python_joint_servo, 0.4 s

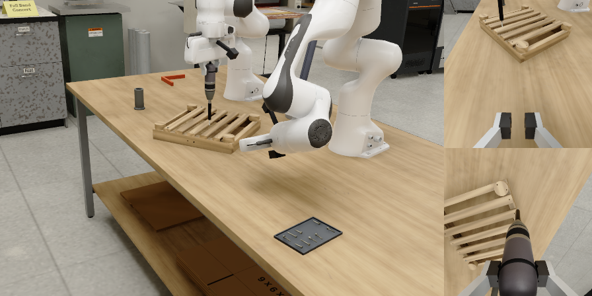R joints 35 26 17 90 -8 64 -54, 511 149 286, 0 1 -100, 95 30 0, 35. L joints -30 24 2 128 50 82 26, 484 419 131, -8 -91 -41, -100 7 4, 14. Camera 1286 1488 658, -49 -79 -38, -86 52 3
right.servo_j([0.603, 0.457, 0.292, 1.576, -0.134, 1.124, -0.949])
right.gripper.move(0.035)
left.servo_j([-0.524, 0.418, 0.027, 2.235, 0.871, 1.436, 0.451])
left.gripper.move(0.014)

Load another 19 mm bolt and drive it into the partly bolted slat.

right.servo_j([0.507, 0.363, 0.233, 1.746, -0.093, 1.038, -0.869])
right.gripper.move(0.000)
left.servo_j([-0.493, 0.401, -0.071, 2.146, 0.674, 1.242, 0.541])
